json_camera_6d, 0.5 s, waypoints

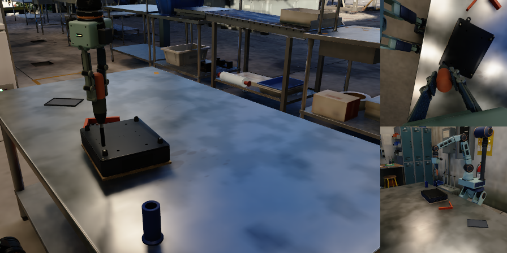R -247 -96 958, -2 91 41, 39 -37 84, 36. Base. Camera 532, -1 -92 -38
{"arm": {"position": [-0.247, -0.096, 0.958], "rotation": [-0.920, -0.174, 0.351, 0.391, -0.372, 0.842], "gripper": 0.036}, "base": [0.000, 0.000, 0.000]}

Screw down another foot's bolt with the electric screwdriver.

{"arm": {"position": [-0.245, -0.090, 0.960], "rotation": [-0.920, -0.172, 0.352, 0.392, -0.372, 0.841], "gripper": 0.027}, "base": [0.000, 0.000, 0.000]}
